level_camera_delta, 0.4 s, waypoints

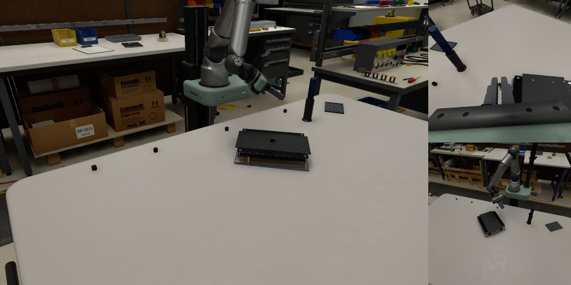R 264 383 1161, 83 56 3, 3 0 -100, 6. Base. Camera 576, 0 46 89, 100 -1 0

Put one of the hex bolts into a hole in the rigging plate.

R414520468500508487494
